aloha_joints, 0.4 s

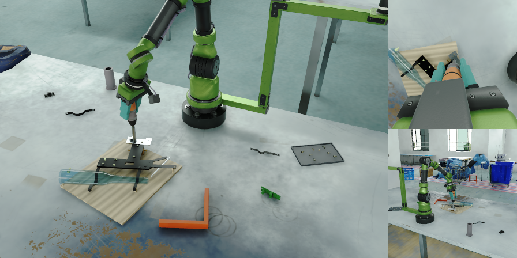R joints -1 1 -15 126 -40 63 82, 278 -141 155, -6 -32 -95, -99 17 0, 35. Camera 1054 430 787, -73 -33 -60, -41 91 0
[-0.017, 0.021, -0.263, 2.196, -0.698, 1.098, 1.436, 0.37]

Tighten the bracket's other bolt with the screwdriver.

[-0.016, 0.011, -0.263, 2.197, -0.694, 1.096, 1.389, 0.00]
